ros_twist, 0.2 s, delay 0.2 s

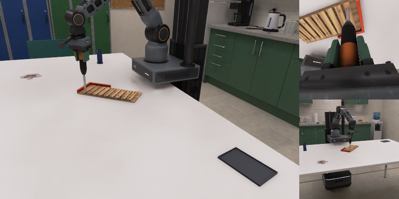R 521 90 190, -11 -9 -99, 64 -76 0, 33. Base. Camera 726 1208 469, -42 -81 -41, -89 45 3

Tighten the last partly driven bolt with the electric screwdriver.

twist: {linear: {x: -0.001, y: -0.001, z: -0.004}, angular: {x: 0.00, y: 0.00, z: 0.00}}
gripper: {position: 0.000}
cmd_vel: {linear: {x: 0.000, y: 0.000}, angular: {z: 0.00}}
